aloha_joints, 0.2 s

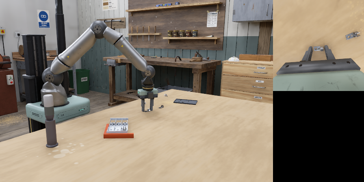R joints -38 41 -2 96 6 45 62, 471 337 15, -5 3 -100, 50 87 0, 42. Torso joints 419. Base. Camera 1278 -788 430, -60 77 -22, 79 62 0
[-0.668, 0.710, -0.036, 1.671, 0.106, 0.782, 1.089, 0.38, 0.419, 0.000, 0.000, 0.000]

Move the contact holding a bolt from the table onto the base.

[-0.667, 0.714, -0.033, 1.676, 0.104, 0.775, 1.081, 0.36, 0.419, 0.000, 0.000, 0.000]
